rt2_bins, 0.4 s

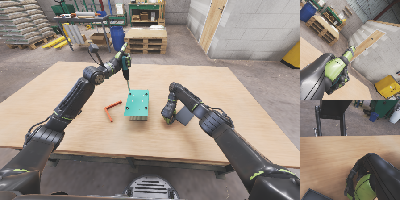R 460 -126 776, -22 -25 -94, -75 66 0, 0, tips 17 39 106, 19 51 108, 7 44 66, -10 42 59, -22 41 53. L 623 93 1123, 30 -95 -7, -95 -30 -1, 0, tips 65 -96 79, 23 -33 66, 5 -32 69, -11 -30 69, -29 -45 78. Base. Head 2 47. Camera 104 4 1369, 68 2 -73, 3 -100 0

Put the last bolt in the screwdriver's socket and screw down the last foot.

0 128 128 135 128 128 128 255 128 128 128 128 128 128 128 128 129 128 128 128 128 128 128 128 128 128 128 128 128 255 128 128 128 128 128 128 128 128 128 128 128 128 128 128 128 128 128 128 128 128
